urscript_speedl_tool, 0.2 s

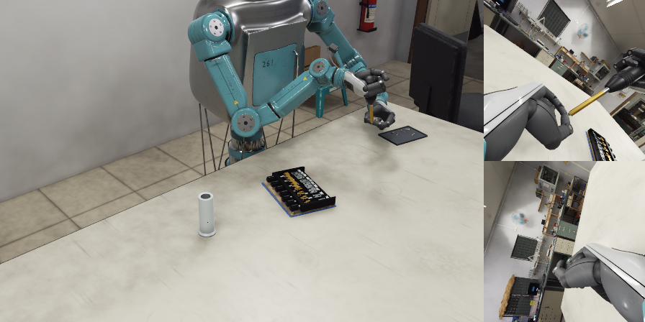R 428 508 1419, 95 -28 -14, -1 40 -92, 0, tips 36 63 103, 20 34 72, 5 34 72. L 410 695 1508, -69 15 -71, -72 -5 69, 0, tips 18 -41 105, 19 -53 107, 6 -45 63. Base. Camera 823, 0 48 88, 100 0 0

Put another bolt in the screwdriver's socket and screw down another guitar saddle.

speedl(in_tool([0.000, 0.000, 0.000, 0.00, 0.00, 0.00]), a=5) # right
rq_move(255) # right
set_thumb([0.000, 0.000, 0.000]) # right
set_index([0.000, 0.000, 0.000]) # right
set_middle([0.000, 0.000, 0.000]) # right
speedl(in_tool([-0.004, -0.004, 0.003, 0.00, 0.00, 0.00]), a=5) # left
rq_move(255) # left
set_thumb([0.000, 0.000, 0.000]) # left
set_index([0.000, 0.000, 0.000]) # left
set_middle([0.000, 0.000, 0.000]) # left
set_base([0.000, 0.000, 0.00])
